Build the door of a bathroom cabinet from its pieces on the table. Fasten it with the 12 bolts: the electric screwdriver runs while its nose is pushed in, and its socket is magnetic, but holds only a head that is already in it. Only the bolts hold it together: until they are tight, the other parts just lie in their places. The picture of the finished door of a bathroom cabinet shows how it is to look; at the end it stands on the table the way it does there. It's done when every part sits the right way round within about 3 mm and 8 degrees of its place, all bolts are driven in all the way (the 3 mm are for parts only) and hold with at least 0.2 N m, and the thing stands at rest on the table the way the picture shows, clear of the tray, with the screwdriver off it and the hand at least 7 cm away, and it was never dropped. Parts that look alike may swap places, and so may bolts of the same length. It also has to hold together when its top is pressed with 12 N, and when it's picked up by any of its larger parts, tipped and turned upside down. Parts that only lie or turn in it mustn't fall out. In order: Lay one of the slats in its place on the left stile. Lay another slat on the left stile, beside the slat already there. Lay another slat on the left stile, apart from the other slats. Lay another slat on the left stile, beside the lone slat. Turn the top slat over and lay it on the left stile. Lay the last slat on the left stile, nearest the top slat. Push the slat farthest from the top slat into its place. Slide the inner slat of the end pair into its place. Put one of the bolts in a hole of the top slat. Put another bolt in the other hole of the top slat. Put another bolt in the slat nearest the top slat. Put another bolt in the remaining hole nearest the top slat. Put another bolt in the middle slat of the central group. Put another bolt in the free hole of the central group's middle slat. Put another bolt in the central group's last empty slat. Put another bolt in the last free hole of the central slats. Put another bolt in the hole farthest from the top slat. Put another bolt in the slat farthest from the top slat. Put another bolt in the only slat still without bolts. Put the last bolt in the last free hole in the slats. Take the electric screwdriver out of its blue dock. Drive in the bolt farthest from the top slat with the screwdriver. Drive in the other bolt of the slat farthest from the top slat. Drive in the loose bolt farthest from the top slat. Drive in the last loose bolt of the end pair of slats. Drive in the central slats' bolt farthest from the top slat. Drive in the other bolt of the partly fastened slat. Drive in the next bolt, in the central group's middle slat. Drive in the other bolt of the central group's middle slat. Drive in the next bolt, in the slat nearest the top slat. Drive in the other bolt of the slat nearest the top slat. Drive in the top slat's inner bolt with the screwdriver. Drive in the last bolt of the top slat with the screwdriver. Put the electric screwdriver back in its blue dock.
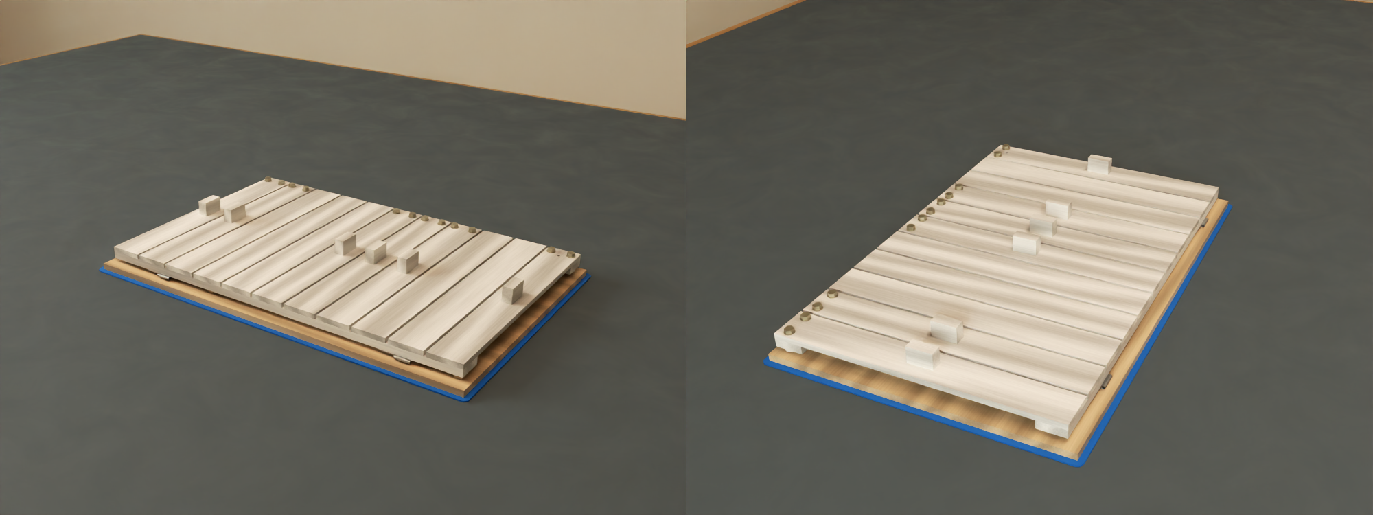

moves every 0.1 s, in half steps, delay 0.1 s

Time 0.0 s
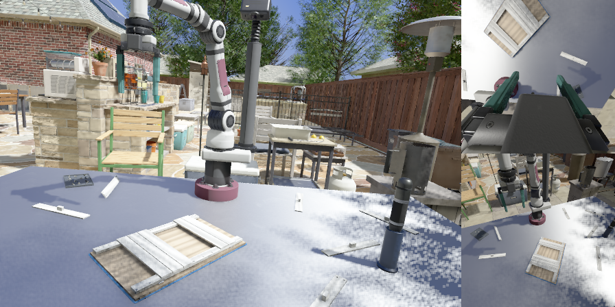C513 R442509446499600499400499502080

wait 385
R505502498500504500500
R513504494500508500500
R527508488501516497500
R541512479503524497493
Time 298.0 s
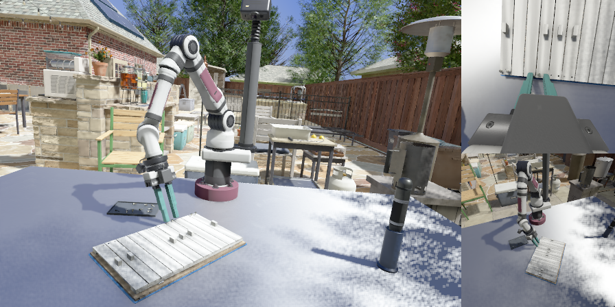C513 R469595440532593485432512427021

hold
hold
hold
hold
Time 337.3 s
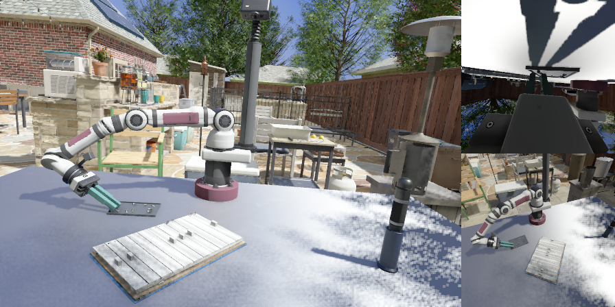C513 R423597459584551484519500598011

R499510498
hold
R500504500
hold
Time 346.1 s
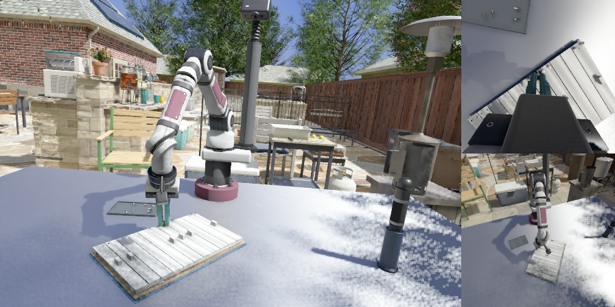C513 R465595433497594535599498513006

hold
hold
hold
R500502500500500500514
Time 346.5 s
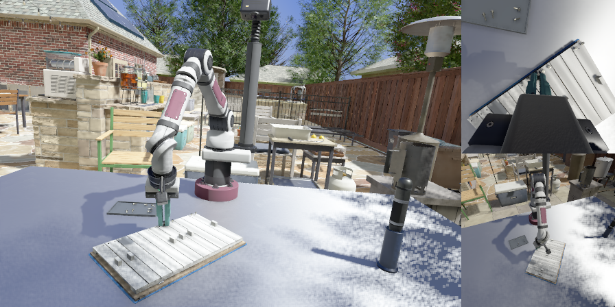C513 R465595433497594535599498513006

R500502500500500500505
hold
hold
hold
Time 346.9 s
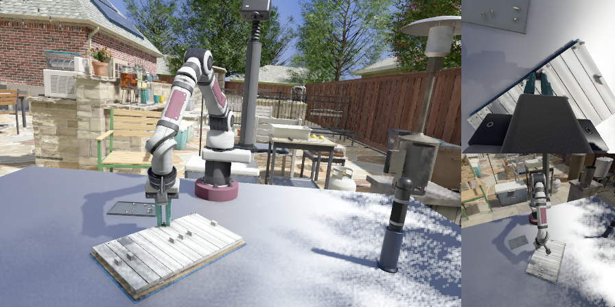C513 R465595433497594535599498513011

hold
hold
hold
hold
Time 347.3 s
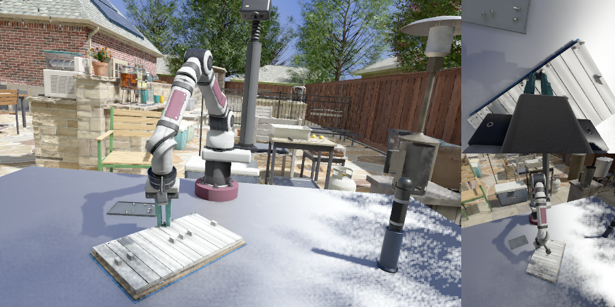C513 R465595433497594535599498513011

hold
hold
hold
hold
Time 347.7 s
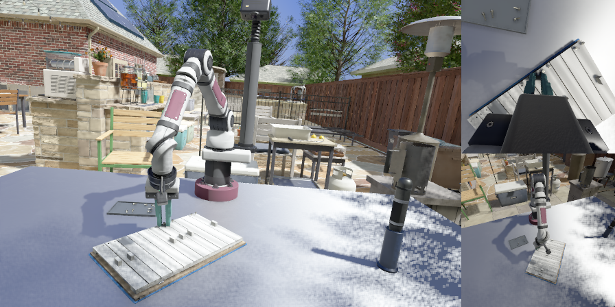C513 R465595433497594535599498513011

hold
hold
hold
hold
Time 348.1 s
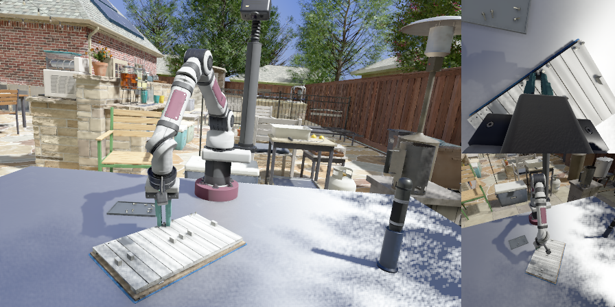C513 R465595433497594535599498513011

hold
hold
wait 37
R500496500
R500492500
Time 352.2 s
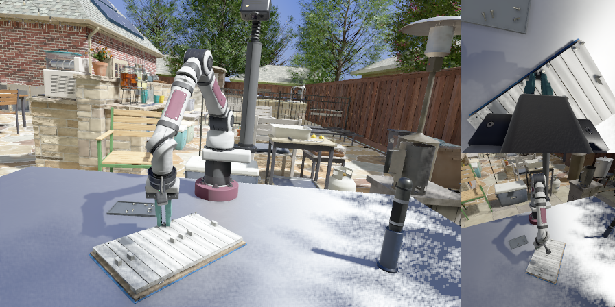C513 R465595433497594535599498513011

R500486500
R497482503495502498500
R494478507489502496500
R489478509482502495500
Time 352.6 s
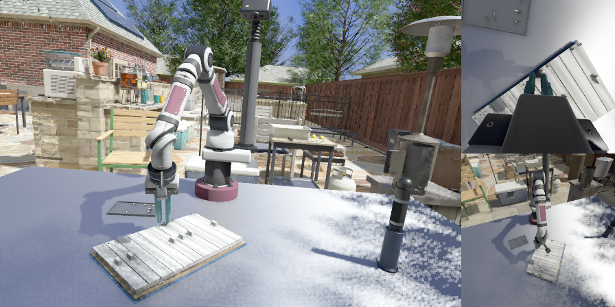C513 R465592434498595532599498512011

R486480513474502492500
R481484515467502491500
R480486518463502490500
R478488519464502492500
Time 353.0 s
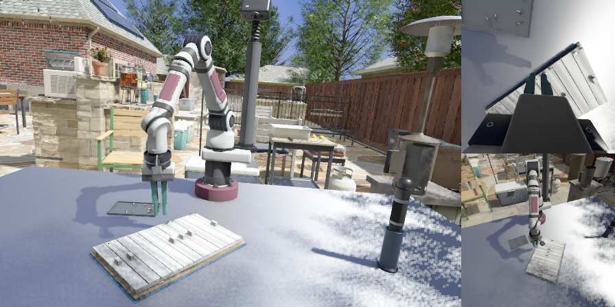C513 R462588436504599513599494512011

R478488519464502492500
R477490517464502494500
R477492517465502496500
R477494517468502497500
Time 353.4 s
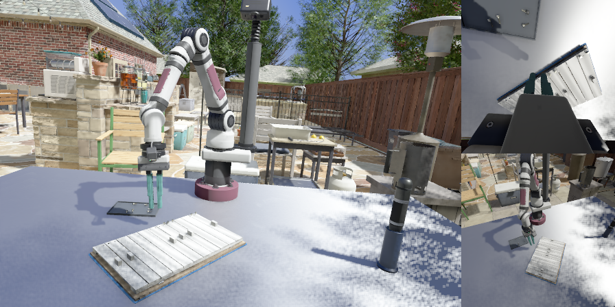C513 R457586440509599487599492512011

R480496518471502498500
R480496518472502497500
R479498516473502499500
R479500516473502499500
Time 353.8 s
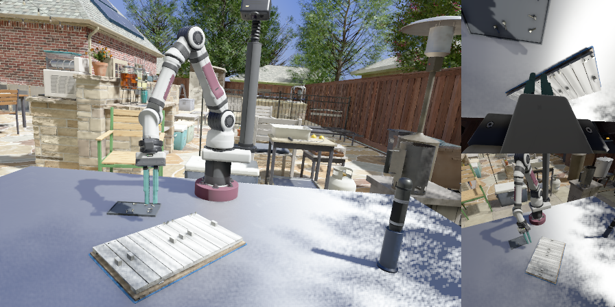C513 R452585444511593464599493512011

R478502519471502500500
R473502523467502500500
R468504526465504500500
R465508529463504501500
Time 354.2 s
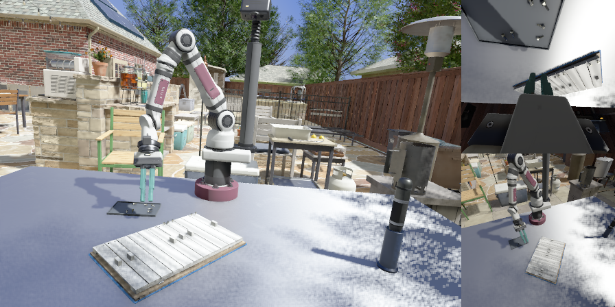C513 R448586448512584447599494511011

R463512530463504501500
R463516534461504502500
R461522535462504504500
R465526534466504502500
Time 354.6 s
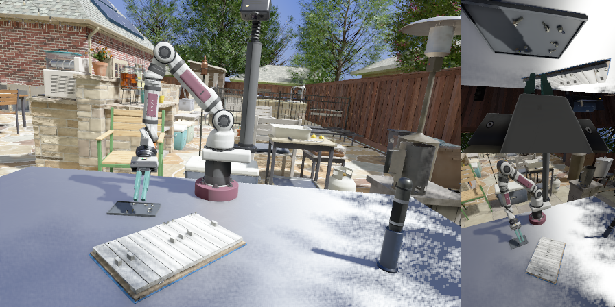C513 R441589455509566426599497510011

R471528528474504501500
R479526521481502502500
R486520513490502502500
R494512505496500502500
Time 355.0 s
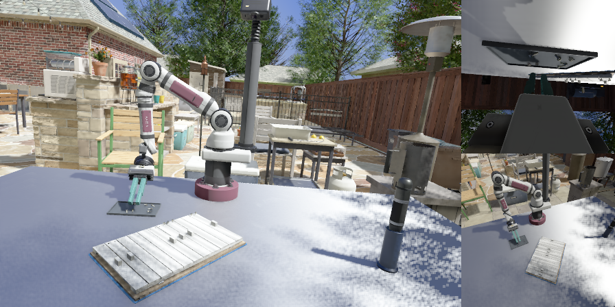C513 R435594460508552415600499508011

hold
R500502500
hold
hold
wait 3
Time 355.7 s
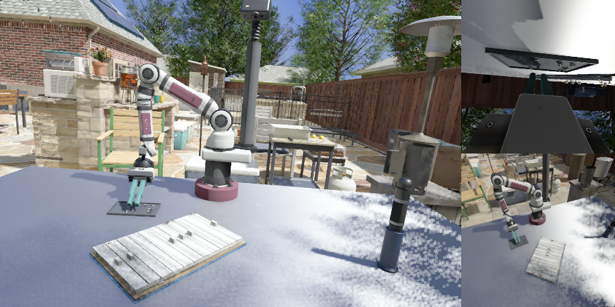C513 R435595460507551415600500508011

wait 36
R498502501
R498506501
R498512501
R498514501
R498514501
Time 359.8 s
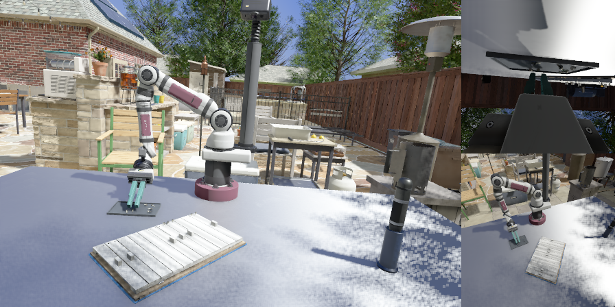C513 R434597460507551415600500508011

R500512500
R500508500
R501506502
hold
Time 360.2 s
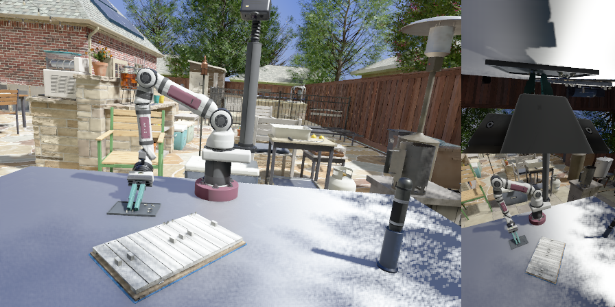C513 R434599460507551414600500508011

R500502500
hold
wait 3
R500502500500502500489
hold
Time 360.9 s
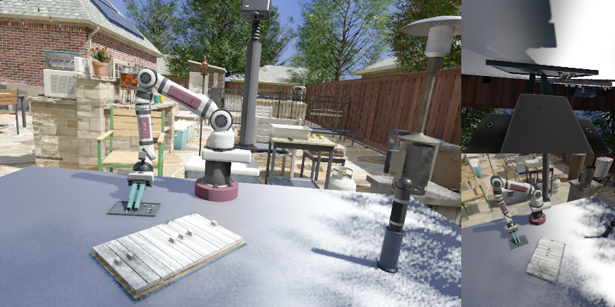C513 R434599460507551414600500508011

hold
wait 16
R502500499
R502498499
R502490499503498501500
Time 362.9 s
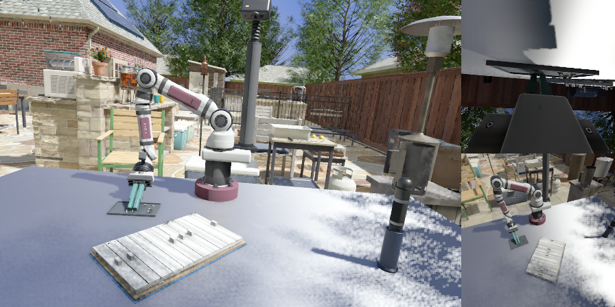C513 R434599460506551414600500507006

R503482497504498500500
R507472490509498500500
R511464482515500500500
R521458473522500501500
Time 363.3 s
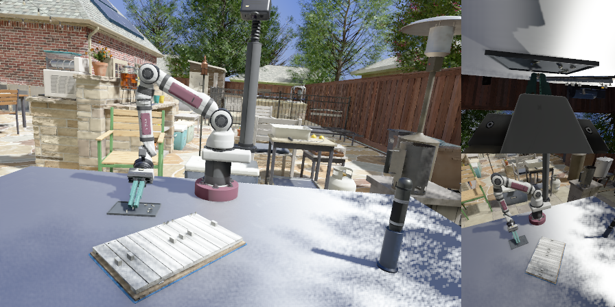C513 R435594459507556417600500508006

R526456466529498500500
R531458462534498502500
R532464459537498503500
R531472462537498503500
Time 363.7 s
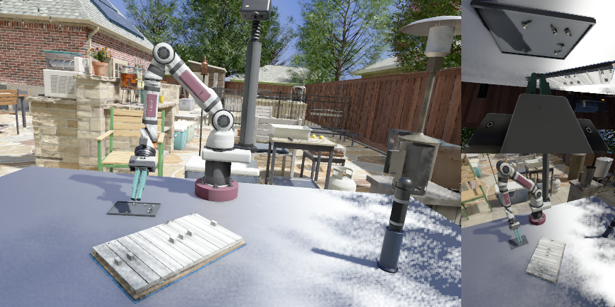C513 R440587453506570429600499508006

R530478464536500501500
R526484471532500503500
R523488474530500504500
R520492476528500503500
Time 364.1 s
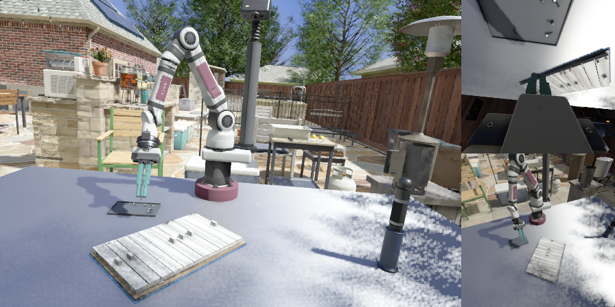C513 R446582447504586450600500509006

R519496478523502503500
R516498482521502502500
R517500484521500504500
R518502485523500503500
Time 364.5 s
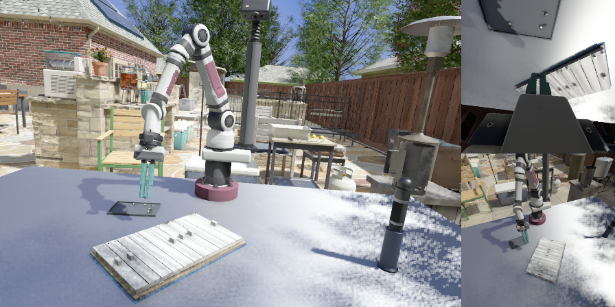C513 R449581442501594466600502509006

R519504485526502504500
R519508483528502505500
R520510482531500506500
R522512481534500507500
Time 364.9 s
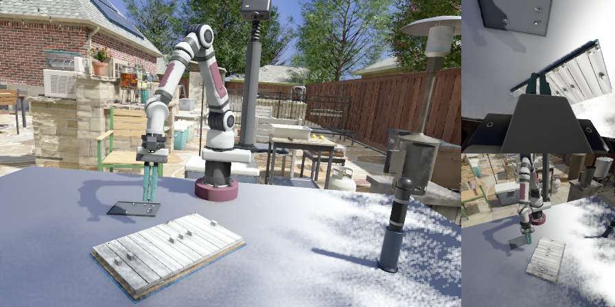C513 R453582438498598483600503509006

R522514481535502509500
R522518481536502512500
R522520481534500513500
R520524482532500512500
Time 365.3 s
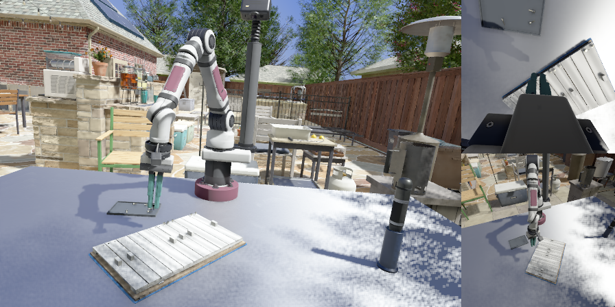C513 R458585434491599511599508510006

R519526485529500511500
R517528488522500510500
R511528491514500507500
R506522495508500503500
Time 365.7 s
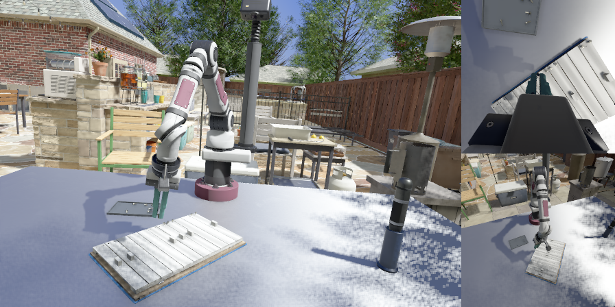C513 R462589431484595528598513512006

R502516499
hold
hold
R499500498
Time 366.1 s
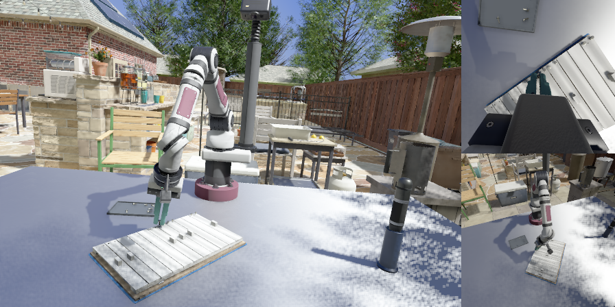C513 R462593431482593532598514512006

hold
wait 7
R500502500
R503506501
R503508501
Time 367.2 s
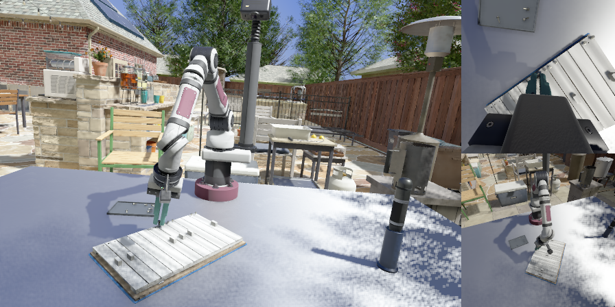C513 R462593430482593531598514512006

R500508500
hold
R500502500
hold
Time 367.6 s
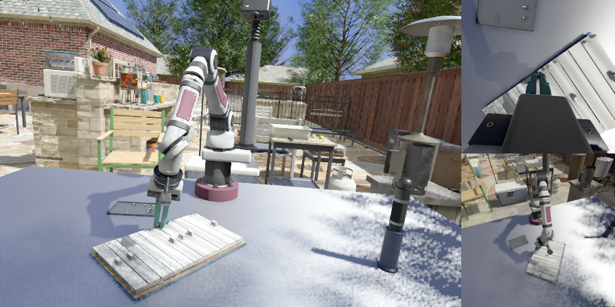C513 R463595430482593532598514512006

hold
hold
hold
R500502500
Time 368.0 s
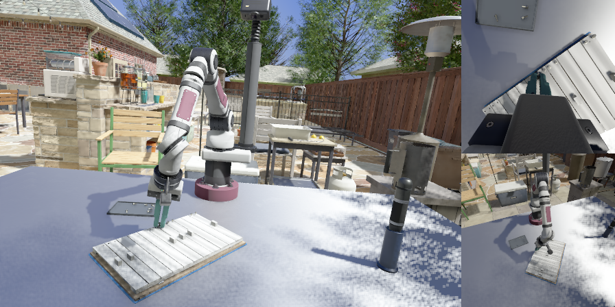C513 R463595430482593531598514512006

R500502500500500500515
R500500500500500500505
hold
R500500500
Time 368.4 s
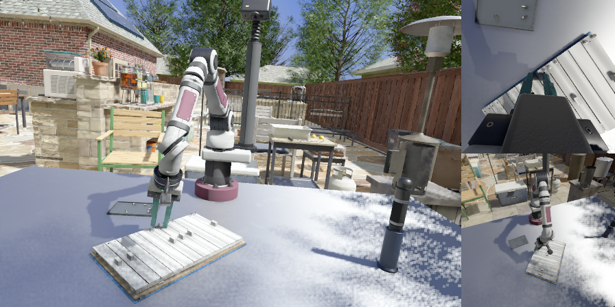C513 R463595430482593531598514512020

hold
hold
hold
hold
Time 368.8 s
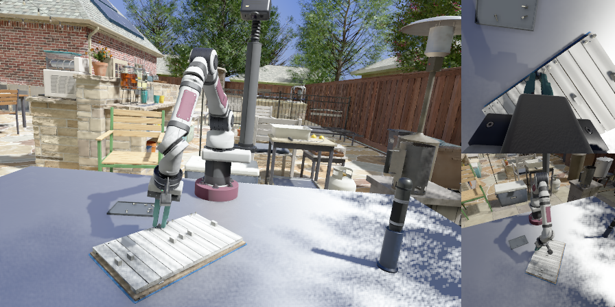C513 R463595430482593531598514512011

hold
hold
hold
hold
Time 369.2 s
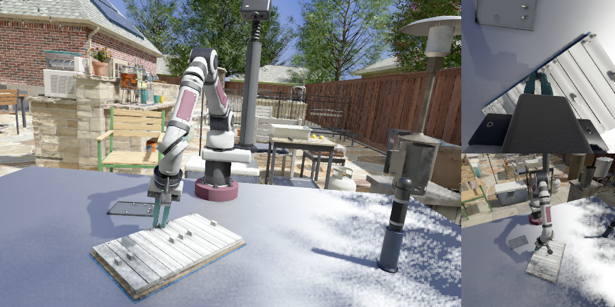C513 R463595430482593531598514512011

hold
hold
hold
hold
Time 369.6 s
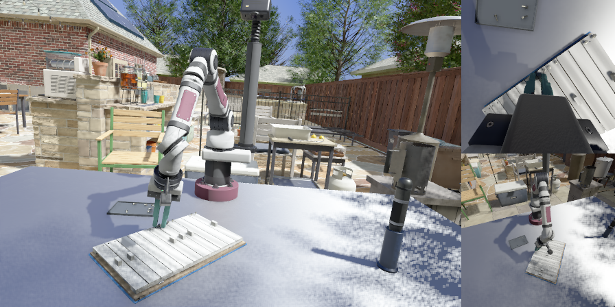C513 R463595430482593531598514512011

hold
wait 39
R500498500
R500496500
R500492500
